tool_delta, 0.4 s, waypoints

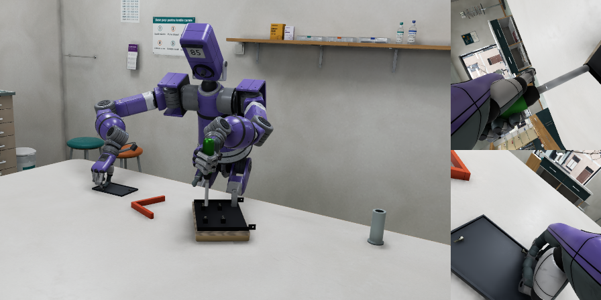R -446 566 1653, -2 100 -5, -36 -6 -93, 0, tips 17 41 105, 20 50 107, 6 45 63, -10 44 55. L -9 363 1235, 50 33 -80, 86 -10 49, 0, tips 66 -95 79, 21 -31 72, 5 -28 60, -10 -25 54. Base. Camera 1324, 1 23 97, 100 -4 0

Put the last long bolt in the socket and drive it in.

R500500501500500500500t501505498i501495497m500499501r500499500 L466503488500500500500t499500501i501500494m500496498r499496496
